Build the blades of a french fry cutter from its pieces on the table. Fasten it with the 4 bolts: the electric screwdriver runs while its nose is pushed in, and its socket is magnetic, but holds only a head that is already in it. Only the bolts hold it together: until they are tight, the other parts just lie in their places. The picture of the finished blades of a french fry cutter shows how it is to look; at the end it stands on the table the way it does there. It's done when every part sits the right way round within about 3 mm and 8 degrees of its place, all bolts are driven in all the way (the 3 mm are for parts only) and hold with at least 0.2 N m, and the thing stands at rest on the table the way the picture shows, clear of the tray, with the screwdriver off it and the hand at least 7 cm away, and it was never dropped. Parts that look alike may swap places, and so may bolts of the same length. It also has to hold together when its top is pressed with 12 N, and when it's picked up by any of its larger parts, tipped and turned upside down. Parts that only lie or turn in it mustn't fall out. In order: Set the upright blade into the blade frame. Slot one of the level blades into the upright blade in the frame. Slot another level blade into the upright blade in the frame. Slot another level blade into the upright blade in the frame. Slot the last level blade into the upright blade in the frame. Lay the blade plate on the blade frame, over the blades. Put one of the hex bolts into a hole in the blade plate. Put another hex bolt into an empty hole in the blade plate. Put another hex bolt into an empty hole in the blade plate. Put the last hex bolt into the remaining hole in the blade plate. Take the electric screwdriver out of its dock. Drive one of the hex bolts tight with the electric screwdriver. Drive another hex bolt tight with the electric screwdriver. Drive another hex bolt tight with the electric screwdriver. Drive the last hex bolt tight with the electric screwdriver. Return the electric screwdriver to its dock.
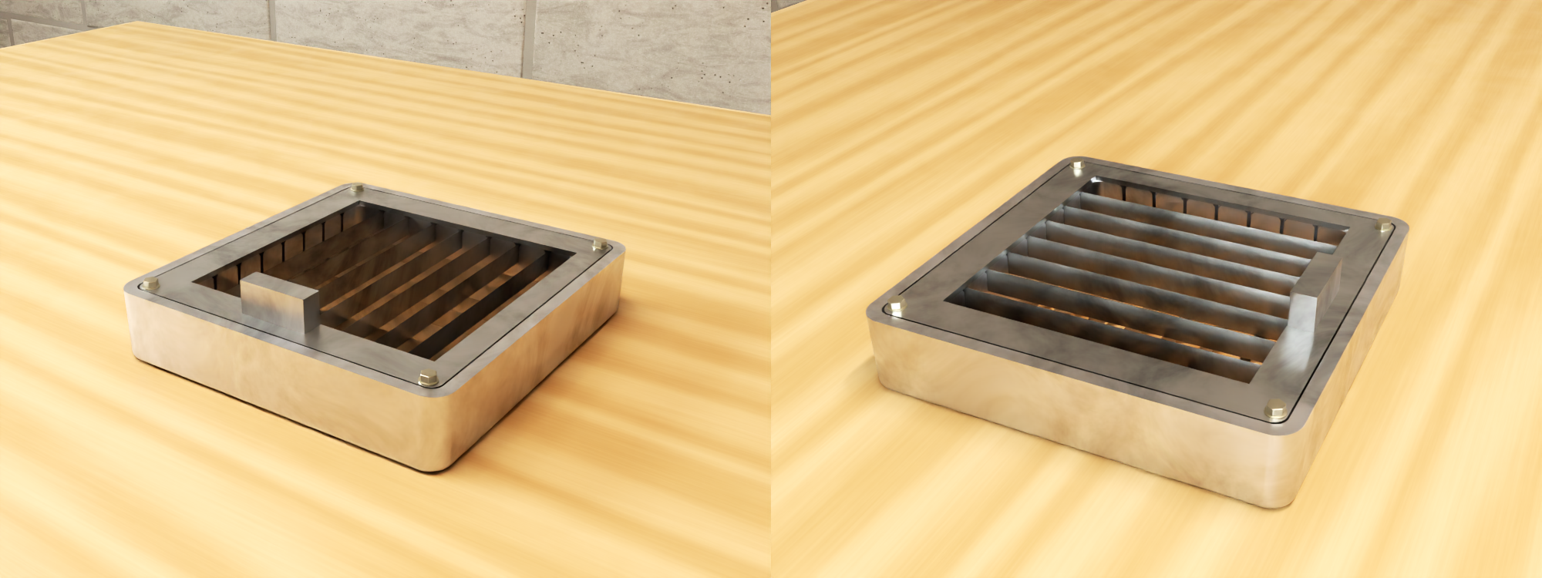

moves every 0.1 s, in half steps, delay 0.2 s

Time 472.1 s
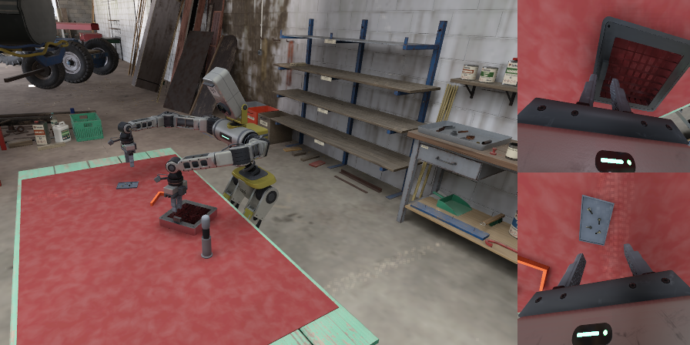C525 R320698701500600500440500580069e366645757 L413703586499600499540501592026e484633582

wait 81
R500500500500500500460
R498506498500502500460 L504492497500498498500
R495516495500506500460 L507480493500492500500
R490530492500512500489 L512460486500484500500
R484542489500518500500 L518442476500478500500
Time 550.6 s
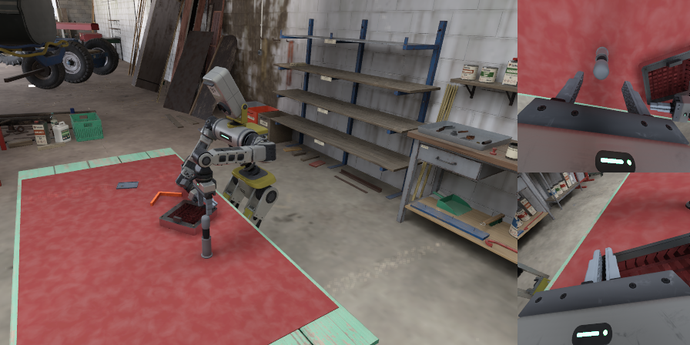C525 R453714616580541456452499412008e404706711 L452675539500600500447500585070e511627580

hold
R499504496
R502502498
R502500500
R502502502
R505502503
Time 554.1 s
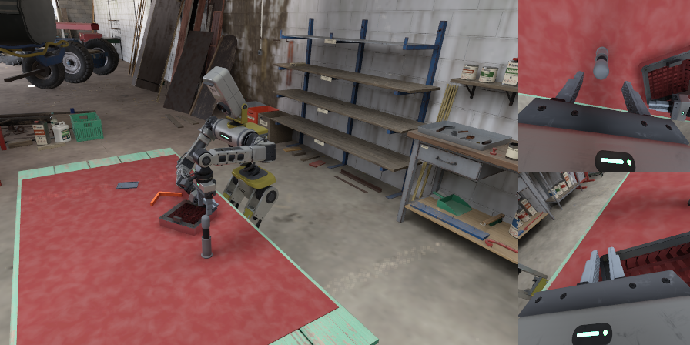C525 R454715616580540456452500412017e397702711 L453675539500600500447500585070e511627580

R476468514
R460470524
R458476524
R467482518
R481490509
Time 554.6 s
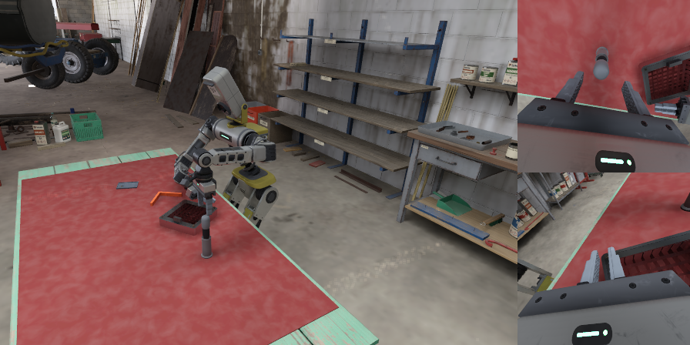C525 R449710619580541456452499412017e393700713 L453675539500600500447500585070e511627580

hold
hold
hold
R500500500
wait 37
R498492500504502499500
R498478500508502501500
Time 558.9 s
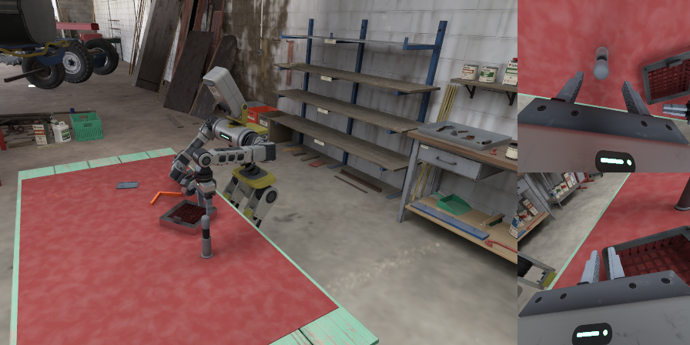C525 R444707621580540456452499412017e390699716 L452675539500600500447500585070e511627580

R489476504513504504500
R475480511517506503509
R453488523521510504500
R432496531525512504500
R420502539529514505500
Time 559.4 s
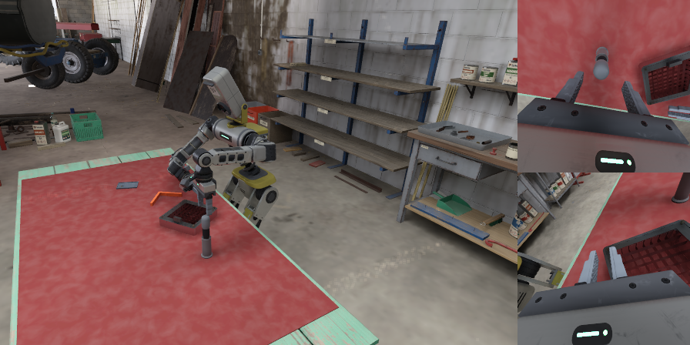C525 R440703623578547457448508415026e387695715 L453675539500600500447500585070e511627580

R414504544532514506500
R412502544532516506500
R410498543530518507500
R408496543530518507500
R407498545530520509500
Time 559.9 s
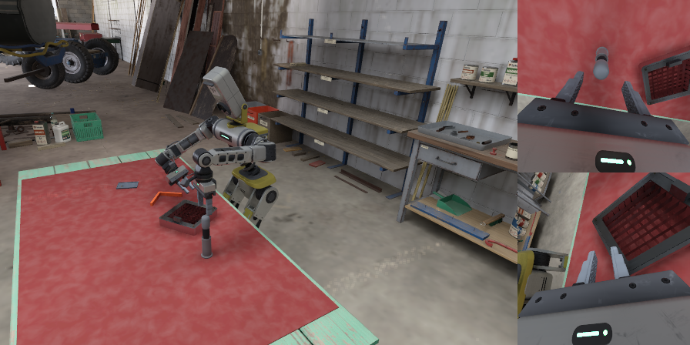C525 R418703634569562462436528429026e377687724 L452675539500600500447500585070e511627580

R407498545528520509500
R408498543528520509500
R408500543528522509500
R409504545528524509500
R407506545526524511500
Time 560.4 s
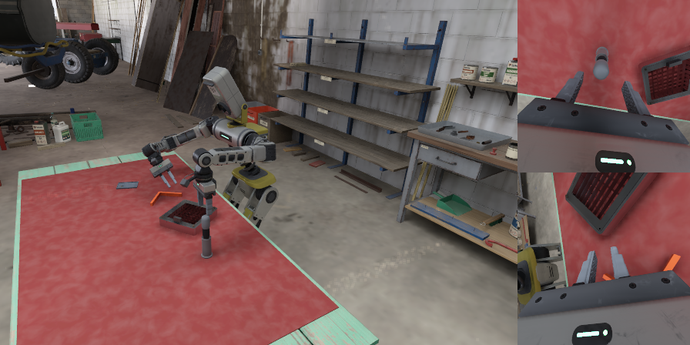C525 R395702646558575468423538449026e370676733 L452675539500600500447500585070e511627580

R407508545524524512500
R409510547524526512500
R409512547524528512500
R408514543523528514500
R406518543523528514500
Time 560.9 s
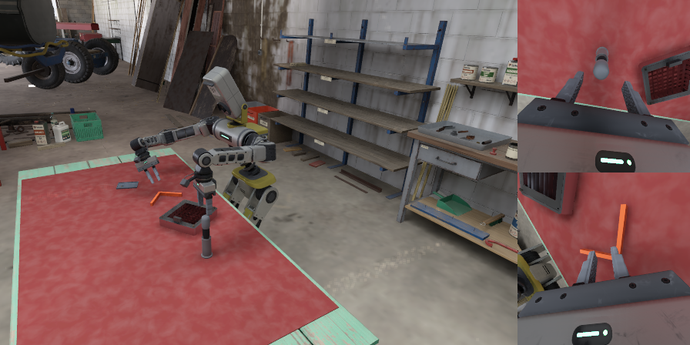C525 R367704660542588477409538482026e367669739 L452675539500600500447500585070e511627580

R407520545521528515500
R409520547521530515500
R411520547519532517500
R412518544517530517500
R411518545517530517500
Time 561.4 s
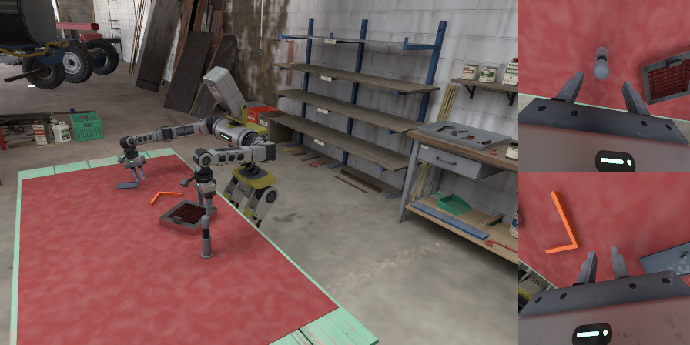C525 R342709672525596486405527515026e365664741 L452675539500600500447500585070e511627580

R410518543515532518500
R412516542513530518500
R420518539511528518500
R436522530509522515500
R457528520506514511500
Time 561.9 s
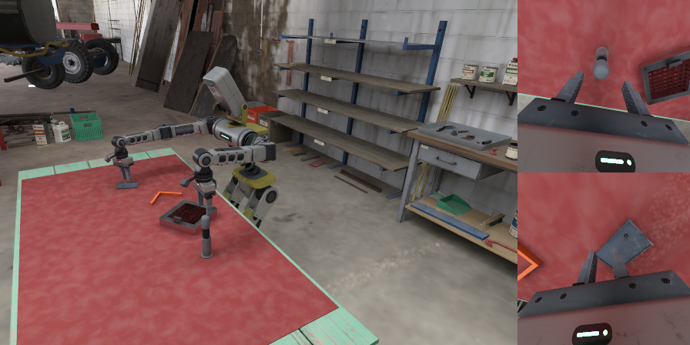C525 R318714684507600496411508545026e365660738 L452675539500600500447500585070e511627580

R477532510503506508500
R492532503
R498522500
R500508498500500500500
R502502498
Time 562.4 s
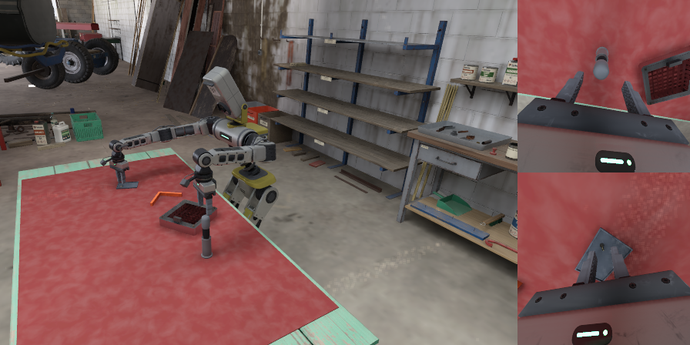C525 R310721689500600500415500553026e365662735 L452675539500600500447500585070e511627580

hold
hold
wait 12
R500506500500502500490
R502514502500504500500
R504520501500504500500
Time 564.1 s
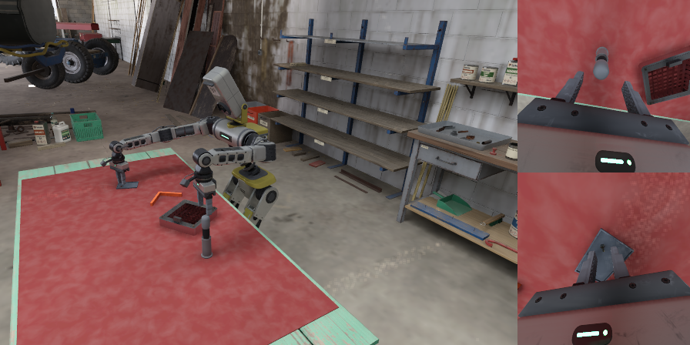C525 R310722688500600500415500553026e365662734 L452675539500600500447500585070e511627580

R502520502
R500516500500502500500
R500514500
R500510500
hold
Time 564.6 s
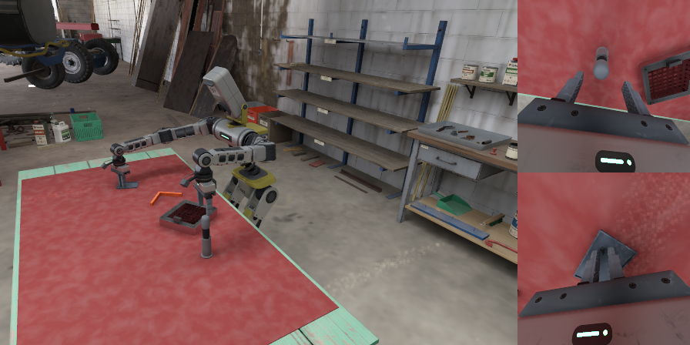C525 R310726689500600500417501556016e366664734 L452675539500600500447500585070e511627580

R500504500500500500484
hold
R500504500
hold
hold
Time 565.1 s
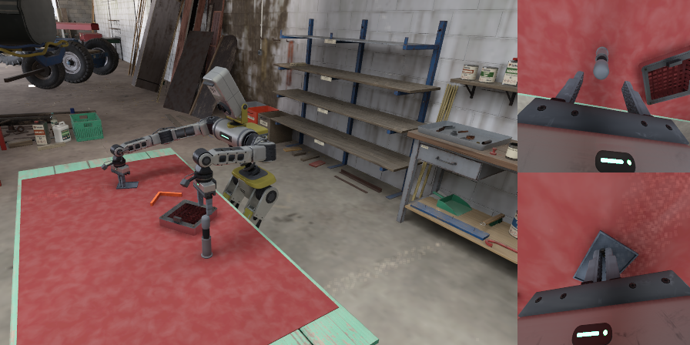C525 R310727688500600500417500556008e366664734 L453675539500600500447500585070e511627580

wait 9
R500502500
R500492502
R503482506
R505484515
R506496523
R504510520
R502518510500500500514
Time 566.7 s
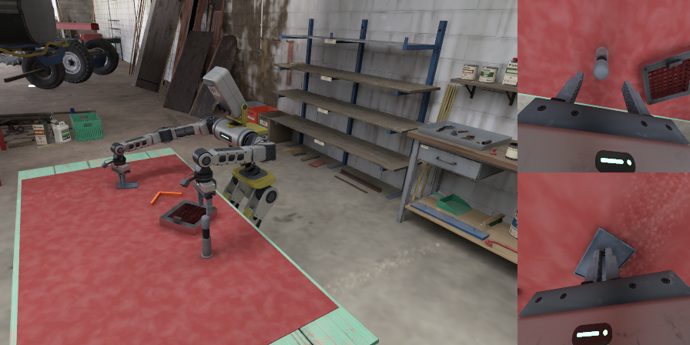C525 R311725690500600500417500556008e365664737 L453675539500600500447500585070e511627580

R500514502500500500508
R500506500
hold
hold
hold
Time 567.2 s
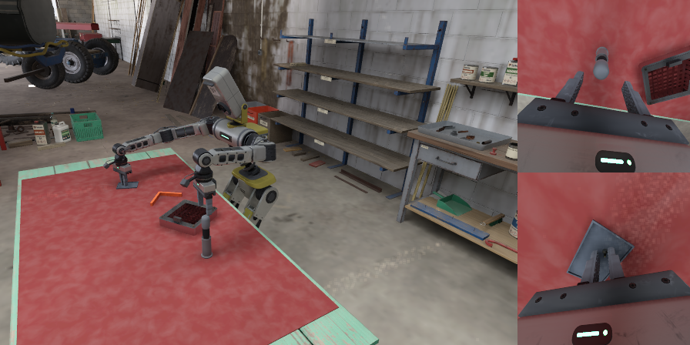C525 R311727693500600500417500556016e366665740 L453675539500600500447500585070e511627580

hold
R499494496
R497484494500500500508
R492480489
R489482486
R492490489
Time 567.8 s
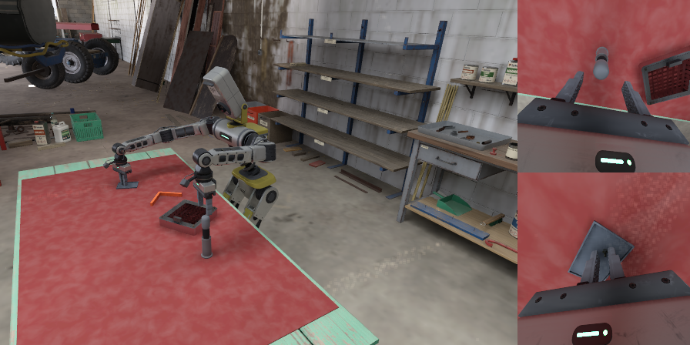C525 R311726692500600500417500556024e366664739 L452675539500600500447500585070e511627580

hold
R500500500
hold
hold
hold
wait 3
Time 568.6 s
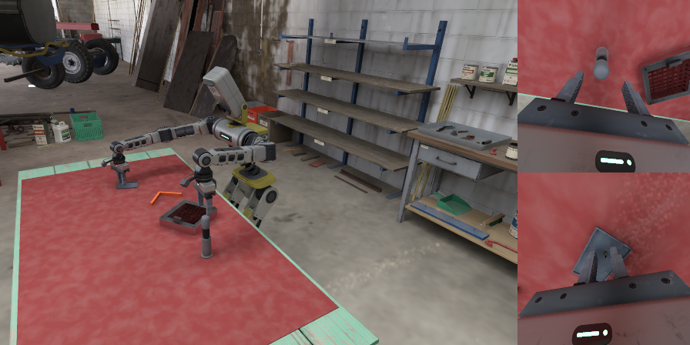C525 R310723690500600500417500556024e365663736 L452675539500600500447500585070e511627580

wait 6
R500500500500500500492
R498504500500508500500
R498510502500518500500
R498514502500518500500
R498514502500514500500
R498514502500508500500
R498514502
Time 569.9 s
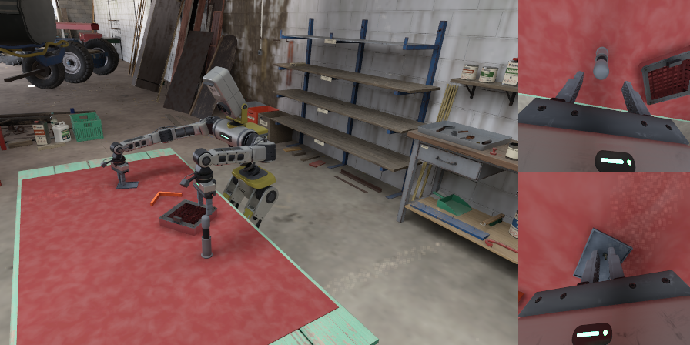C525 R309725691500600500423500564016e365663735 L452675539500600500447500585070e511627580

hold
R500504500500500500484
hold
hold
hold
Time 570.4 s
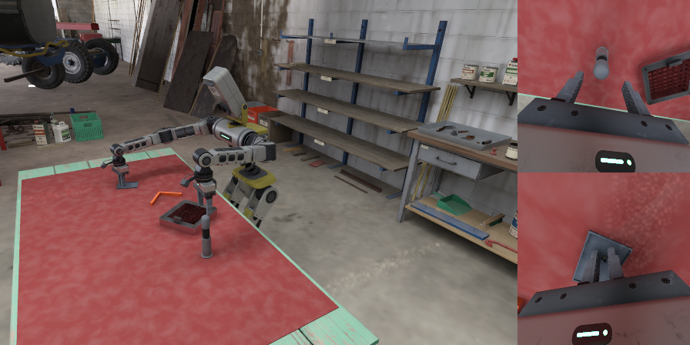C525 R309727691500600500425500567008e366664735 L453675539500600500447500585070e511627580

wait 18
R502496498
R504482497
R506462499
R508448499498498498500
R519448492493492497500
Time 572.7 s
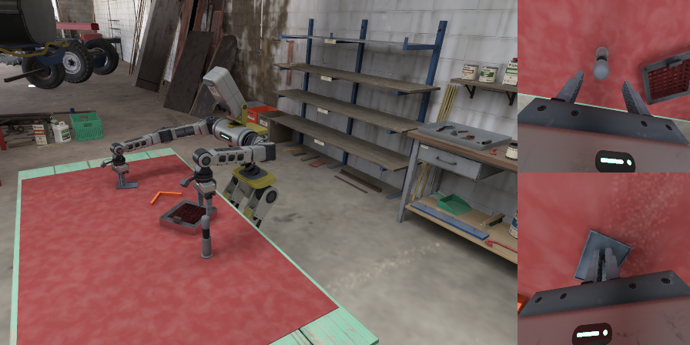C525 R310725691500600500425500566008e366664735 L452675539500600500447500585070e511627580

R538462485489486494500
R559472475482478491500
R575478466476472490500
R584476460470470491500
R590474457468470492500
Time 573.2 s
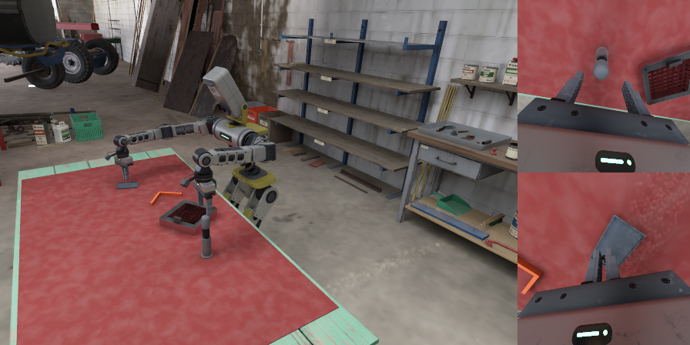C525 R320713686505599489417510555008e365661744 L452675539500600500447500585070e511627580

R590474457468470492500
R590472457468470494500
R590476459467470496500
R592482459465470496500
R592488459463472499500
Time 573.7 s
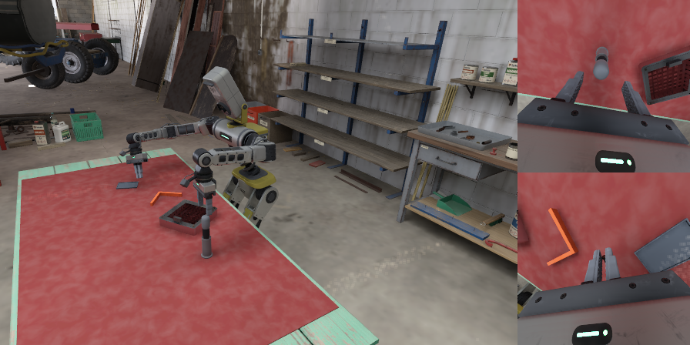C525 R344706675517592464407527525008e368664757 L452675539500600500447500585070e511627580

R592492457464472501500
R592496457462474503500
R590500459462476503500
R591504461462476505500
R591508461463478507500
